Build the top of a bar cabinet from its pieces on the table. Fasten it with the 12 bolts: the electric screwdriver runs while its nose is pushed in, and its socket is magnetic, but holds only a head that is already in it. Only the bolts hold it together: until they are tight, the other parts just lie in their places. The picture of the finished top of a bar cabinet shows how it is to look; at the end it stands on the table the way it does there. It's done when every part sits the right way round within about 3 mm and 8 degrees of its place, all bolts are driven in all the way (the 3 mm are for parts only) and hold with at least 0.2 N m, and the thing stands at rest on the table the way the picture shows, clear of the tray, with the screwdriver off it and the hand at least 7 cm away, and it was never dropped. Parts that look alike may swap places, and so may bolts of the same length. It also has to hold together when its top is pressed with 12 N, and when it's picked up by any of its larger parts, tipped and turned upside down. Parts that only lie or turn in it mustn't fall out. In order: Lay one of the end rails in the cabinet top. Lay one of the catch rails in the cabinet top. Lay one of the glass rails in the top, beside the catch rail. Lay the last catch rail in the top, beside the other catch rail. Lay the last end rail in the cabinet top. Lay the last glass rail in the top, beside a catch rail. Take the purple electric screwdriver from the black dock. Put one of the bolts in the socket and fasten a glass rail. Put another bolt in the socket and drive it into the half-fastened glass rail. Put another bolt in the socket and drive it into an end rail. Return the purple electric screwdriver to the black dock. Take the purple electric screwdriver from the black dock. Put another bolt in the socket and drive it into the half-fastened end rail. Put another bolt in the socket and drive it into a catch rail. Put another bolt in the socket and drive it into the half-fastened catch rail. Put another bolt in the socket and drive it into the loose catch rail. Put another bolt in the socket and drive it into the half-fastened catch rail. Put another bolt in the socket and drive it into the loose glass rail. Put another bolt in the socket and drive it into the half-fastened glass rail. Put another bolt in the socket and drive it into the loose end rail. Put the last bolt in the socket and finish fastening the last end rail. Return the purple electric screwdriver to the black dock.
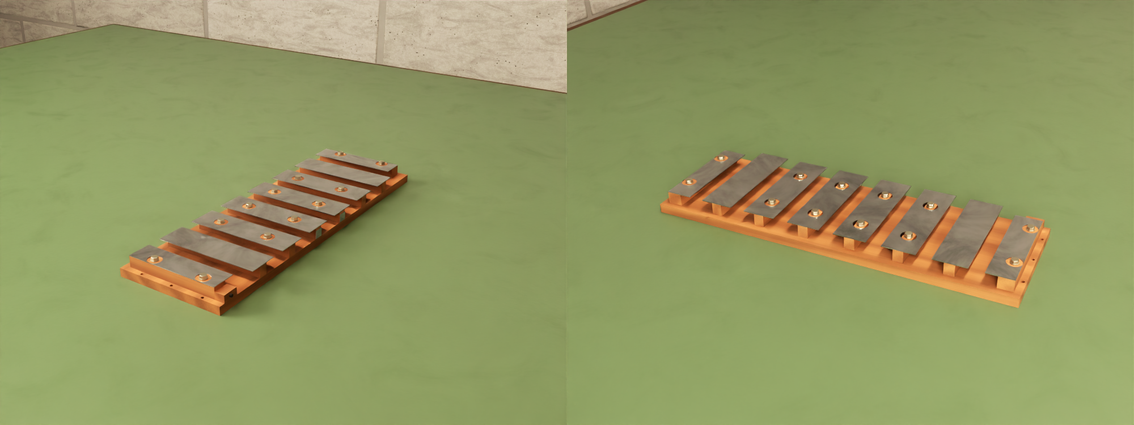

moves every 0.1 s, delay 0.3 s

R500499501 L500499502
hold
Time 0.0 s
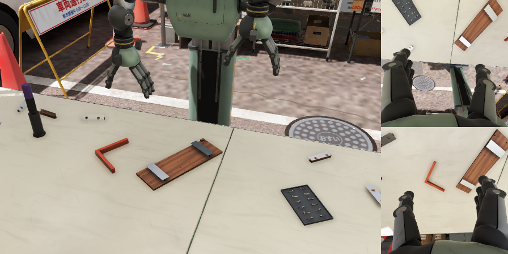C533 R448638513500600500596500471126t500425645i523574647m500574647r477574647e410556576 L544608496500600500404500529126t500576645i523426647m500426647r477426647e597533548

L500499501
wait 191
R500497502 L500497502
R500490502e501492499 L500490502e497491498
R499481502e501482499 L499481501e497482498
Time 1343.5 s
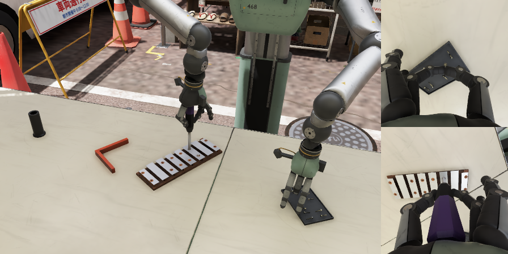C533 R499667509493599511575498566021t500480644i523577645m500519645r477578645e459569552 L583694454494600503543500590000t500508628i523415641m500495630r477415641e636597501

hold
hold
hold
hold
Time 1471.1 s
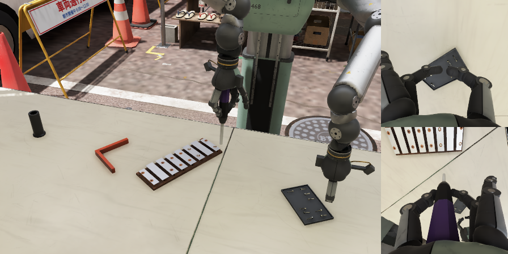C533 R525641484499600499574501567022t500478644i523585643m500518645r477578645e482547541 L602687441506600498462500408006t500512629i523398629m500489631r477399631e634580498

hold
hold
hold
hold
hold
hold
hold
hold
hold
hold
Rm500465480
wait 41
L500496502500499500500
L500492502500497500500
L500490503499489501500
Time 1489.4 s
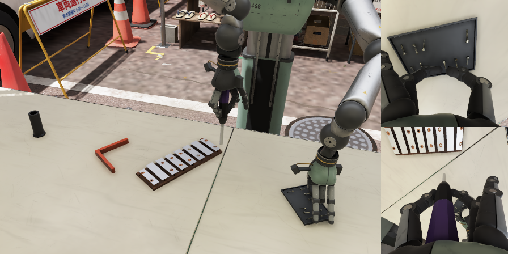C533 R525642484499600499574501567022t500478644i523587642m500518645r477578645e482547541 L595700451494600500497500600006t500512629i523398629m500489631r477399631e642603505

L500502502
L500502502
hold
hold
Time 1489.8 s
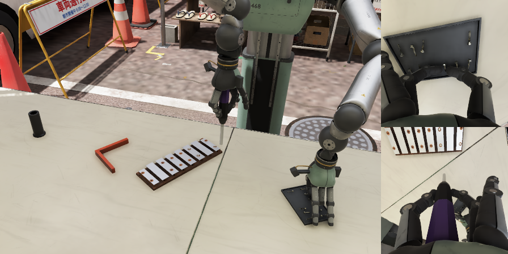C533 R525642484499600499574501567022t500478644i523587642m500518645r477578645e482547541 L594702451494600500497500600006t500512629i523398629m500489631r477399631e642604505

Lt500498500m500502500r500498498
R500498501 Lt500496500m500505500
L501500502
Lt500496501m500504501
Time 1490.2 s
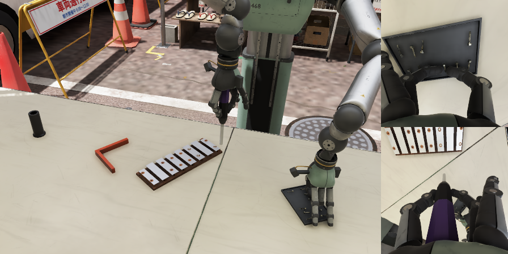C533 R525642484499600499574501567022t500478644i523587642m500518645r477578645e482548541 L594702451494600500497500600005t500512628i523398629m500489630r477399631e641604505

L501500502t500497501m500503501
Lt500501500m500501500
Lt500500499i500502502m500504498r500499499
L500499502t500499498i500506505m500505497r500502501
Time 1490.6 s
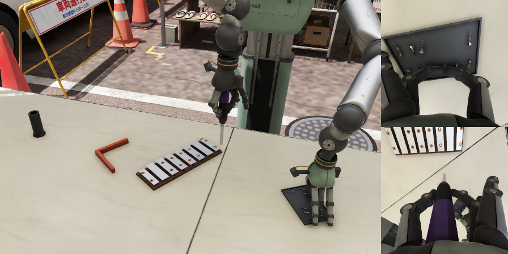C533 R525641484499600499574501567022t500478644i523587642m500518645r477578645e482547541 L594702451494600500497500600000t500508629i523398629m500493631r477400631e642604505

L500495503t500498499r500503503
L500489503i500506505r500503503
L499485504t500497498i500506505m500505497r500503502
L500484502t500496498i500506505m500506497r500504503
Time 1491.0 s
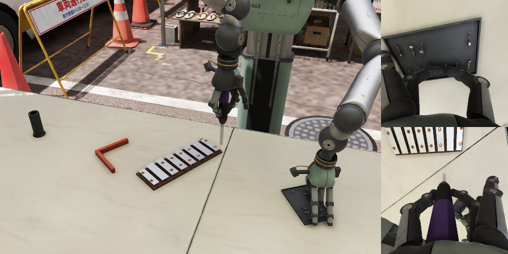C533 R525642484499600499574501567022t500478644i523587642m500518645r477578645e482547541 L594701451494600500497500600000t500509628i523401633m500495630r477403634e642604505

L501487501i500505504m500506496r500504503
L500492501r500502501
Li500503502r500501501
Lm500507496
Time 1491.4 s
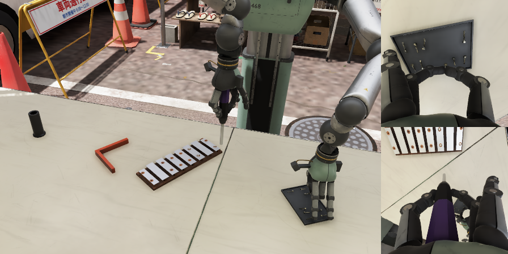C533 R525641484499600499574501567022t500478644i523587642m500518645r477578645e482547541 L594696451494600500497500600000t500509628i523407637m500495630r477409638e644602504

Lr500499499
Li500501501r500499499
hold
hold
hold
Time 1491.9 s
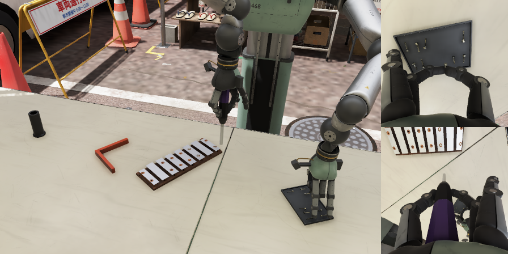C533 R525641484499600499574501567022t500478644i523587642m500518645r477578645e482547541 L594695451494600500497500600000t500509628i523411640m500495630r477413641e645602504

hold
Li500499499
hold
hold
hold
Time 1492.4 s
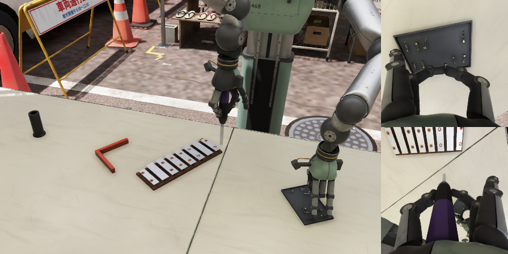C533 R525641484499600499574501567022t500478644i523587642m500518645r477578645e482547541 L594695451494600500497500600000t500509628i523413641m500495630r477415643e645602504

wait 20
Lm500506496
hold
hold
Lm500505497
hold
hold
Lt500497498
hold
hold
Rm500465481
hold
hold
hold
hold
hold
hold
hold
hold
hold
hold
hold
hold
hold
hold
hold
R501498501500501500500 L500497502500500501500
R503498500500503500500 L499493503500500502500
R507498498500506500500e511496496 L495488505500500506500
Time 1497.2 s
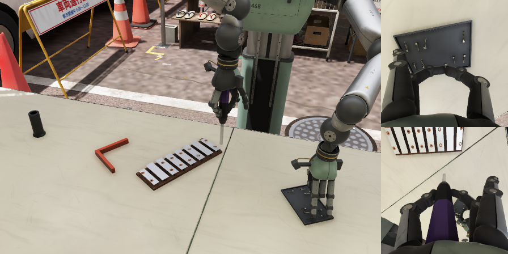C533 R525641484499600499574501567022t500478644i523587642m500518645r477578645e482547541 L594695451494600500497500600000t500509628i523416643m500495630r477415643e645602504

R510498497500510500500 L487484508500500512500
R514497496500513500500e518497493 L479485512500500520500
R516497494500515500500e522496492 L473490516500500528500e536514515
R517496492500515500500 L469492519500500533500
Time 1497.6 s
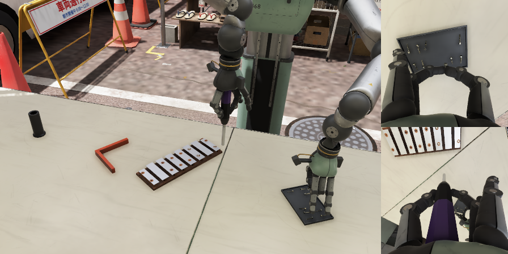C533 R527641483499600499580501560022t500478644i523587642m500518645r477578645e486546540 L591691453484599500497500600000t500509628i523416643m500495630r477415643e651602505

R517497492500513500500e522502491 L465493522500500536500
R517500493501510500500 L463494522500500537500
R517501493500507500500 L463495520500500537500
R516502494 L463497519500500537500
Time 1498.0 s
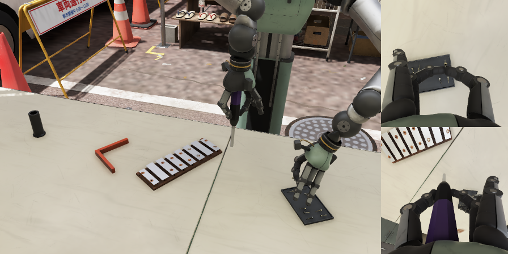C533 R535641479499600500591501541022t500478644i523587642m500518645r477578645e494546537 L576687460442581499497499600000t500509628i523416643m500495630r477415643e667611515

R516502494 L462498520500500538500
R515502495 L464499519499500535500
R513504496 L467500518499499531500
R508504498 L474499514500499524500
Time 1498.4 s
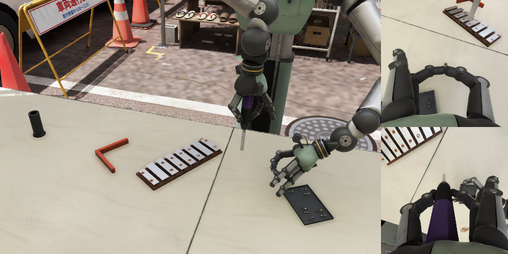C533 R543642476499600500594501535022t500478644i523587642m500518645r477578645e502548534 L559684468408539499499499600000t500509628i523416643m500495630r477415643e668626526

R504505500 L481500512500500517500
R501504500 L489499506499499510500
R500502501 L496500504
R500500501 L500499502500500501500
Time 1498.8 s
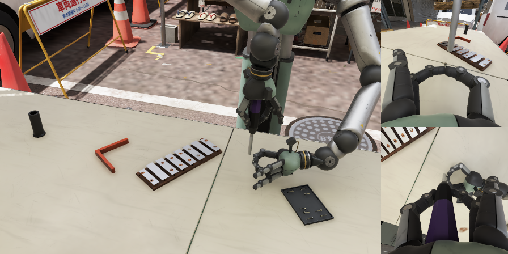C533 R547645474499600500593501536022t500478644i523587642m500518645r477578645e507550533 L548683473400503499499499600000t500509628i523416643m500495630r477415643e656636532

R500499502500501500500
hold
hold
hold
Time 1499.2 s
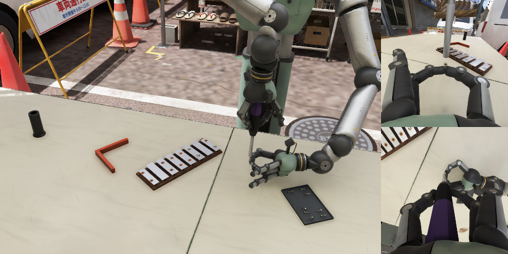C533 R547646474499600500593501536022t500478644i523587642m500518645r477578645e508551533 L547683474400499498498500600000t500509628i523416643m500495630r477415643e655637532

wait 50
R500499502500499500500
R500500502500498500500
R500502502500498499500
R500502502500498499500
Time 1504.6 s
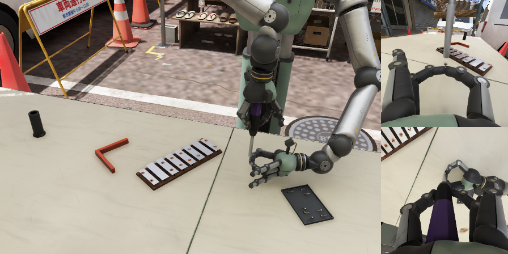C533 R547646474499600500593501535022t500478644i523587642m500518645r477578645e508551532 L547683474400499498498500600000t500509628i523416643m500495630r477415643e655637532

R499501502
R500500502500499500500
hold
hold
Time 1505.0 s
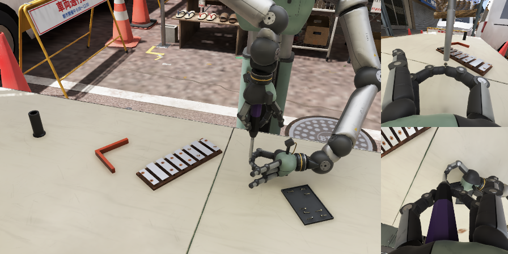C533 R548647474500600501592500538022t500478644i523587642m500518645r477578645e508552532 L547683474400499498498500600000t500509628i523416643m500495630r477415643e655637532

R499498502
hold
hold
hold
hold
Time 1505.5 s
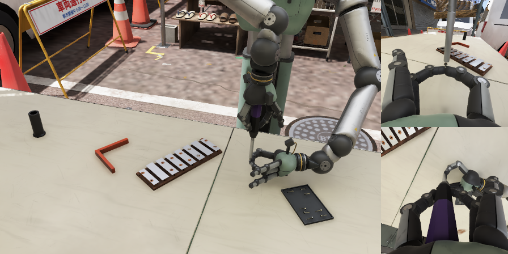C533 R548647474500600501592500539022t500478644i523587642m500518645r477578645e508552532 L547683474400499498498500600000t500509628i523415643m500495630r477415643e655637532

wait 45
R498500501
R498502502
R499503502
R499502502
R499500502500499500500 Lm500506497
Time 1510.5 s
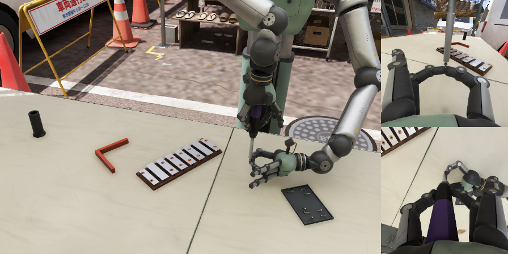C533 R547648474500600501592500539022t500478644i523587642m500518645r477578645e507552532 L547683474400499498498500600000t500509628i523415642m500495630r477414642e655637532

hold
hold
hold
hold
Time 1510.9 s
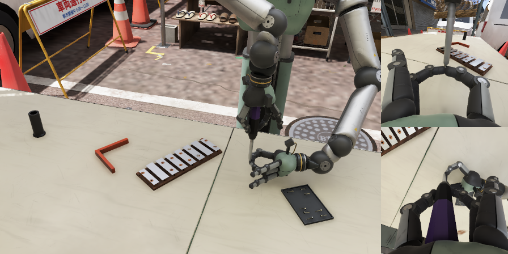C533 R547649474500600501592500539022t500478644i523587642m500518645r477578645e507553532 L547684474400499498498500600000t500509628i523415642m500495630r477414642e655637532

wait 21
Lt500497499m500506496
hold
hold
R499498502
R499497501
R499495501
R500495501
R500496501
hold
hold
